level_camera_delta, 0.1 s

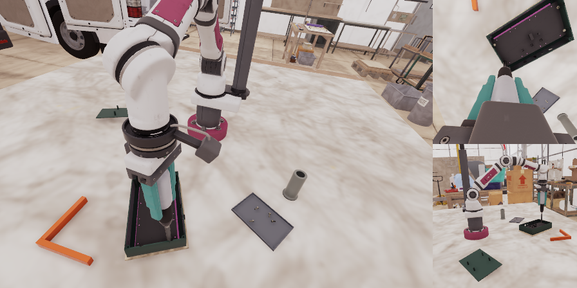R -64 318 217, 4 100 -1, 37 -1 93, 34. Camera 1258, 6 62 78, 99 -10 0

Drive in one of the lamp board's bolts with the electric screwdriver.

R482499506495500489466
